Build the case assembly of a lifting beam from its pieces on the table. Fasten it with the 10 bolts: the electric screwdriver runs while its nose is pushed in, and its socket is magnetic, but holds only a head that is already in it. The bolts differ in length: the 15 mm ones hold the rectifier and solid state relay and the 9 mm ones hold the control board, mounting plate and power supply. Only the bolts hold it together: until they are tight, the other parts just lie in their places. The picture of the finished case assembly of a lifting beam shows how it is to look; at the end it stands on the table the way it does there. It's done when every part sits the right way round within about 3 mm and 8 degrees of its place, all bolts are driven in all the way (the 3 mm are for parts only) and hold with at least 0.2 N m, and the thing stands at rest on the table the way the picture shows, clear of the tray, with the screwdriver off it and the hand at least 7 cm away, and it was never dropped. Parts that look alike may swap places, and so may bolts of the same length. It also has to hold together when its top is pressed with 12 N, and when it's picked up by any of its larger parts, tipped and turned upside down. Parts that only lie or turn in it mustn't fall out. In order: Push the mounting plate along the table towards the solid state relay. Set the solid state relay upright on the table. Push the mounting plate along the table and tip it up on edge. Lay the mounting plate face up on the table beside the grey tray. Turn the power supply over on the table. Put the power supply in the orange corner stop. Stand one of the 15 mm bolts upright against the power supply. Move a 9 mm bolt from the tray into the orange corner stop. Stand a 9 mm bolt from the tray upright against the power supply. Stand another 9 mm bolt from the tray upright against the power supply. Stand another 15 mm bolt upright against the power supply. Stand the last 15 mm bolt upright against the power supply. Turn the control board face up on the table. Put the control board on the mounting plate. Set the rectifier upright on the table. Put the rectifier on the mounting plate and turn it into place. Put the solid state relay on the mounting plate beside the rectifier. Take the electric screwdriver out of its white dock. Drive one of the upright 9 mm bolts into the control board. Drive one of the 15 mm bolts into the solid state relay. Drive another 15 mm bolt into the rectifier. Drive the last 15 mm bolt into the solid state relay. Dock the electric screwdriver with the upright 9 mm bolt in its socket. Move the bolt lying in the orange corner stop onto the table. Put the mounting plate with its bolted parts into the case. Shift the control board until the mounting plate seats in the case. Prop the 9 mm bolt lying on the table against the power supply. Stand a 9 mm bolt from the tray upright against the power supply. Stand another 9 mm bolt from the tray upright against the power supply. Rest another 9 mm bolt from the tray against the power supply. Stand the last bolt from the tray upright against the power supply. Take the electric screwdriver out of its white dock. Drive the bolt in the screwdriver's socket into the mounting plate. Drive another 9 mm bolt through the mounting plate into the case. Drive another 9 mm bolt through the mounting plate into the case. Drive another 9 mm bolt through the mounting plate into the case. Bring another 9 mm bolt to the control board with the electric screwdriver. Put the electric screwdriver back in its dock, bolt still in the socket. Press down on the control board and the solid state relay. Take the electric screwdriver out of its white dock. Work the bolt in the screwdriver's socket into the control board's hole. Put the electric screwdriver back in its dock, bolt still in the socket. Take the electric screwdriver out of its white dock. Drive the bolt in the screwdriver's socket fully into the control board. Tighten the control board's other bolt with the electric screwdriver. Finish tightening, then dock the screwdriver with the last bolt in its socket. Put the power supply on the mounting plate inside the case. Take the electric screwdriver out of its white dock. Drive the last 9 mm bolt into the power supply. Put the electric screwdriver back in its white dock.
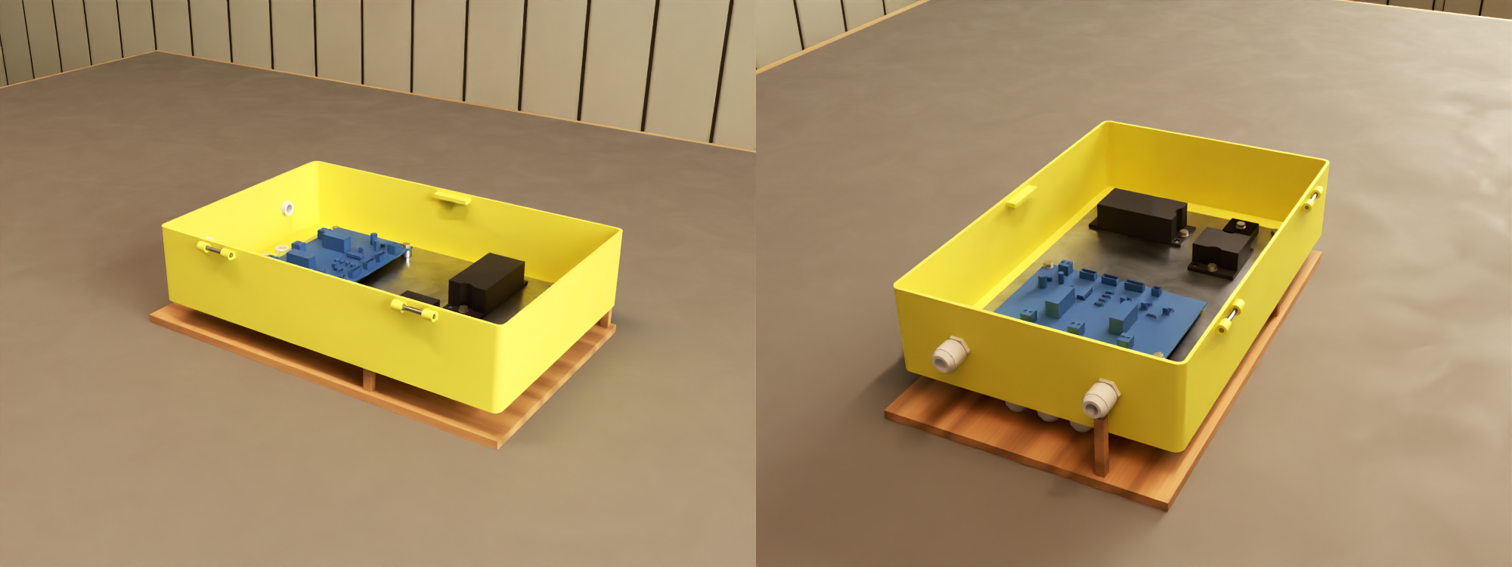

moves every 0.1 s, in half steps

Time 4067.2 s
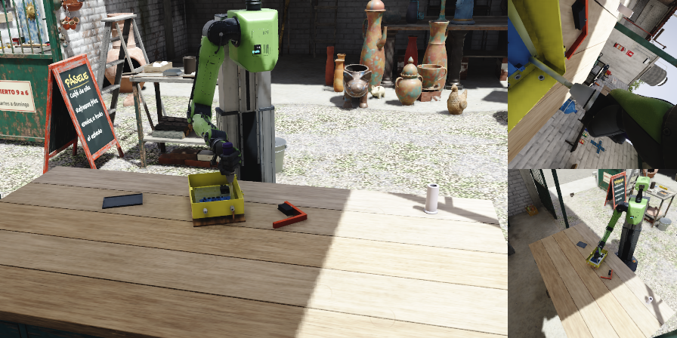C521 R469656657466508406594507467000t537565602i520534572m505533571r491529567e439641779

hold
hold
Rm500512486
hold
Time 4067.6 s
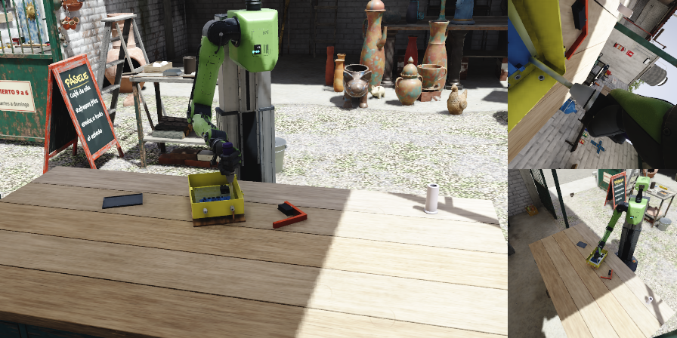C521 R469656657466508406594507467000t537565602i520534572m505533571r491529567e439641779

Ri502511482
hold
hold
hold
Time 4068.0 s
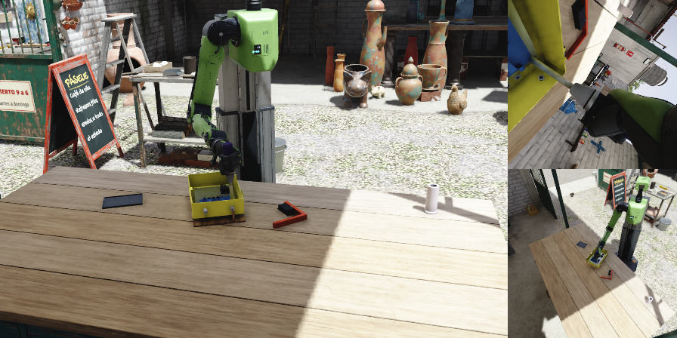C521 R469656657466508406594507467000t537565602i519534572m505533571r491529567e439641779

Rt498507495
hold
R499500498
R504500500503500505500m501512486
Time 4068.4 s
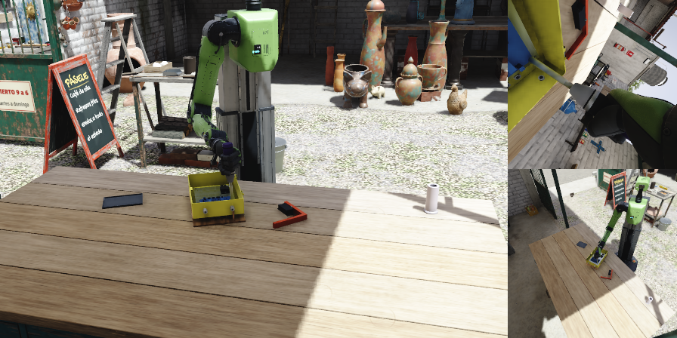C521 R469656657466508406594507467000t537566601i519534572m505533571r491529567e439641779

R511500499503500507500
R509500500r498514485
hold
Rt497506497
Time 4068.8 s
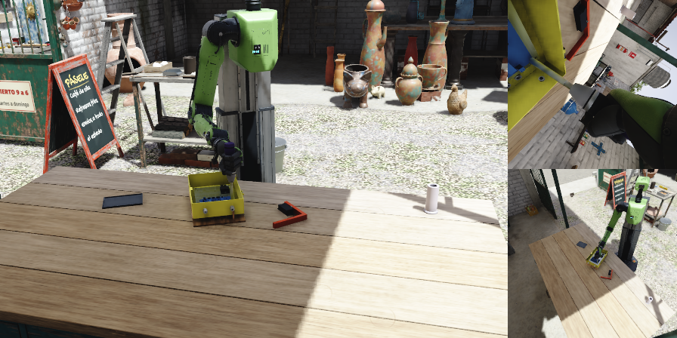C521 R470656657466508406594510467000t537566601i519534572m506533571r491529567e441642779

hold
hold
Rm500512486
hold
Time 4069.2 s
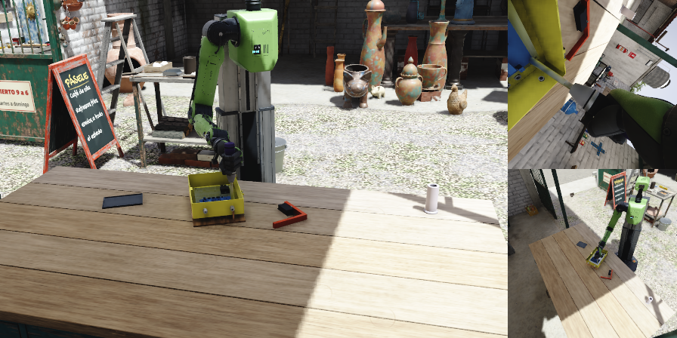C521 R470656657466508406594510467000t537565602i519534572m506533571r491529567e441642779

hold
hold
Rr499514486
hold
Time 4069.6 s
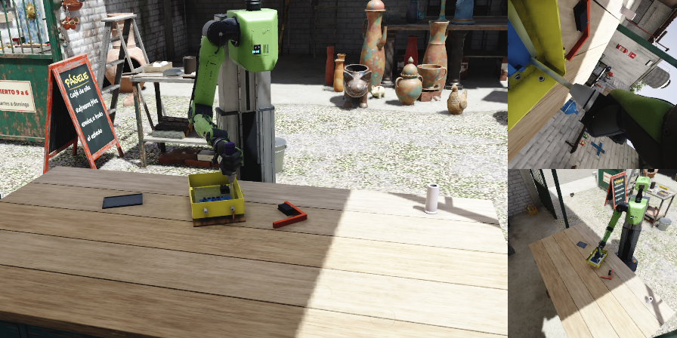C521 R470656657466508406594510467000t537565602i519534572m506533571r491529567e441642779

hold
hold
hold
hold
